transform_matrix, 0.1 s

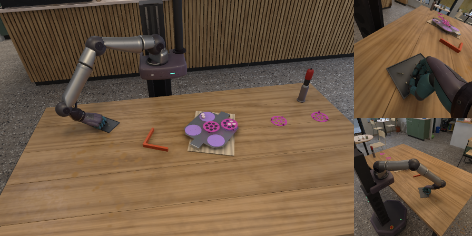R 352 -357 -1, -35 0 -94, 1 100 0, 3, tips 18 34 106, 18 60 107, 6 43 74, -10 40 66, -21 39 60. Base. Camera 1452 13 877, -78 5 -62, 10 99 -4
matrix: -0.938 0.012 -0.346 0.352 0.011 1.000 0.005 -0.357 0.346 0.001 -0.938 -0.001; gripper: 0.003; thumb: 0.018 0.034 0.106; index: 0.018 0.060 0.107; middle: 0.006 0.043 0.074; ring: -0.010 0.040 0.066; little: -0.021 0.039 0.060
base: 0.000 0.000 0.000

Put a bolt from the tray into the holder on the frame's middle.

matrix: -0.938 0.012 -0.346 0.352 0.011 1.000 0.005 -0.357 0.346 0.001 -0.938 -0.002; gripper: 0.000; thumb: 0.017 0.038 0.107; index: 0.018 0.056 0.108; ring: -0.010 0.040 0.065
